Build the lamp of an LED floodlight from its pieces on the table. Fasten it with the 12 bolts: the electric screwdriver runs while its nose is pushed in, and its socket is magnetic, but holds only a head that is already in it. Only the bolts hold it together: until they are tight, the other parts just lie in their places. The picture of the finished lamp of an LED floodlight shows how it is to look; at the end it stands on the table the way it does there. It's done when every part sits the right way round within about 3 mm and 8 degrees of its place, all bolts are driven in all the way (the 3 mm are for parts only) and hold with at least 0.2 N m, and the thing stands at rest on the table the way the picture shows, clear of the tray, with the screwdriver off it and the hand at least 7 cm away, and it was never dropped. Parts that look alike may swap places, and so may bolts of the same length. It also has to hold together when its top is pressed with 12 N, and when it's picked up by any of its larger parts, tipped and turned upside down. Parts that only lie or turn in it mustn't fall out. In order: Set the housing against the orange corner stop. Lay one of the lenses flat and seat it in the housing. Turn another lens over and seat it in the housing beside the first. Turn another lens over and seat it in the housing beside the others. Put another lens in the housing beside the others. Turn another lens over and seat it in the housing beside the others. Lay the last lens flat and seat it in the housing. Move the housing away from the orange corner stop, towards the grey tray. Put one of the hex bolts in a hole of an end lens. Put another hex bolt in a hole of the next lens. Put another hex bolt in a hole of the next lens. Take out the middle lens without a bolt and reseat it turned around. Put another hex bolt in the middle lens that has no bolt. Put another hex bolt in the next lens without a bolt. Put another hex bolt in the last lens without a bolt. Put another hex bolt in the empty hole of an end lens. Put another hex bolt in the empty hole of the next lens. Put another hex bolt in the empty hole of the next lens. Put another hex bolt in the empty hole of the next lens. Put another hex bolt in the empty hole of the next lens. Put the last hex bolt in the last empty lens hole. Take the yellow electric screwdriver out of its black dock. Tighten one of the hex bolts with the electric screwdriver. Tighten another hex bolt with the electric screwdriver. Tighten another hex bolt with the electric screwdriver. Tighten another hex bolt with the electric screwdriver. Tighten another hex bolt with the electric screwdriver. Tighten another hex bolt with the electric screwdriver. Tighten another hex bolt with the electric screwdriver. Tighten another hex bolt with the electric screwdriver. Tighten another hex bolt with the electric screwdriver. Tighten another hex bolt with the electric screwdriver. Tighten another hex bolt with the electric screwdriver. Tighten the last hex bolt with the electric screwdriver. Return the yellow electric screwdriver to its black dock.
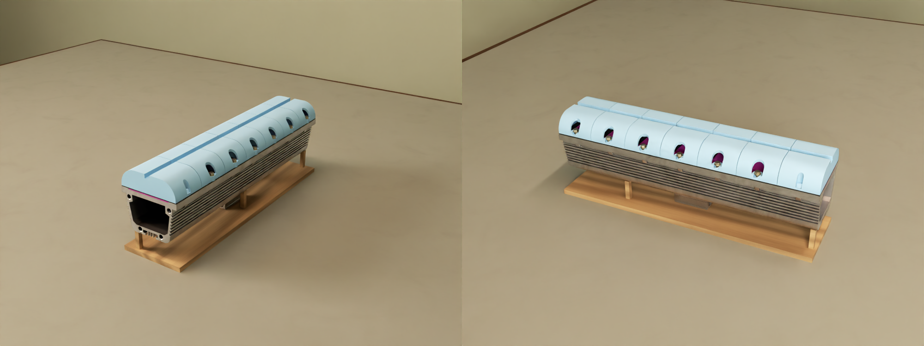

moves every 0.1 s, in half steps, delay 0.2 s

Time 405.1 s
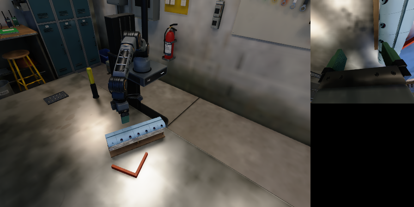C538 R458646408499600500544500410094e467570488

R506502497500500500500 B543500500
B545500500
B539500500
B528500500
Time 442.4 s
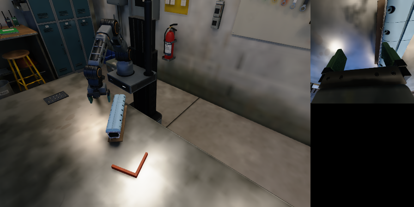C538 R414648446498600508599501514094e428559516

R411506544506494502500
R412506542508494503500
R415508542508494503500
R415510542508492503500
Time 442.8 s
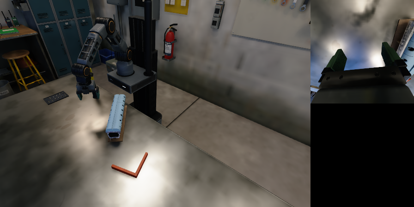C538 R394649456497599513598500519094e420559519

R415510544508492503500
R412510545506494502500
R415510542506494502500
R415510542508494503500
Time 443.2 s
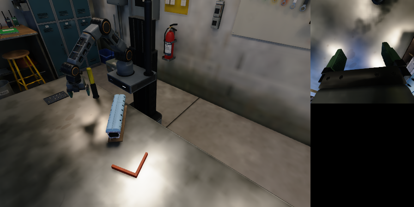C538 R375651466495598518597500525094e413560521

R413512541507494504500
R411514544507492504500
R412514545508492503500
R414514543506494502500
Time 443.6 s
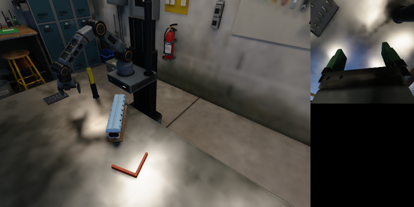C538 R356654475492597523595501530094e404563522

R416514543505494503500
R415514544507494504500
R414516543507494504500
R415518542507494504500
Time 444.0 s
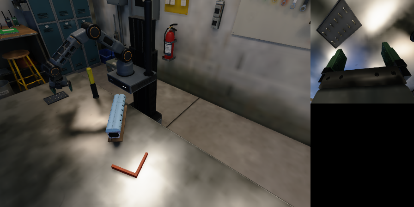C538 R337657485490596527594500534094e395568523

R422518537505494503500
R437516530503494502500
R458512520503496502500
R478506512
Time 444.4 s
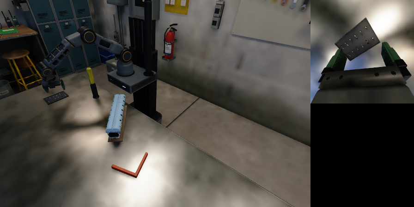C538 R320661493487594530592500539094e386576525

hold
hold
hold
hold
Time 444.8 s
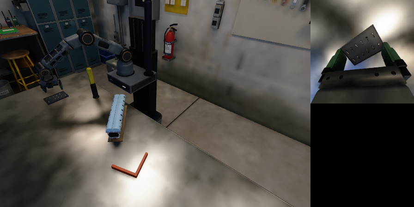C538 R317662495486594531592501539094e384577525

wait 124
R498500499500498500460
R500504493498494499460
R503510485497490498460
R504518472493484496500
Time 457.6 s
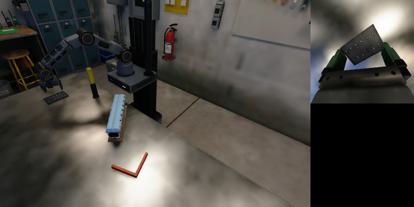C538 R317662494486594531591501541094e384577525

R503524459487476494460
R506530451486470493460
R506532451487470491460
R506530451488470489460
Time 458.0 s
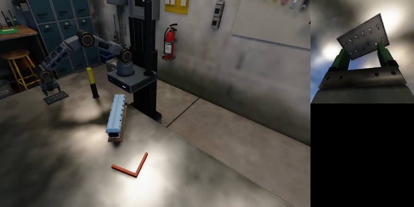C538 R318667486485597521583501556065e384580523

R505526456488474492460
R507518468492482494464
R505510482495490497500
R500506493
